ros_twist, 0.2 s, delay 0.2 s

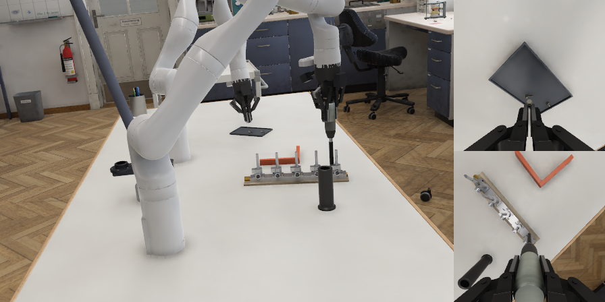R 546 0 205, 0 0 -100, 77 64 0, 32. L 340 569 69, 8 -33 -94, 97 23 0, 3. Camera 217 -1520 623, 1 95 -31, 99 -4 -10

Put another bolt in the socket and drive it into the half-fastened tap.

right_twist: {linear: {x: 0.000, y: 0.000, z: 0.000}, angular: {x: 0.00, y: 0.00, z: 0.00}}
right_gripper: {position: 0.022}
left_twist: {linear: {x: 0.047, y: -0.102, z: 0.012}, angular: {x: 0.22, y: -0.03, z: -0.94}}
left_gripper: {position: 0.000}
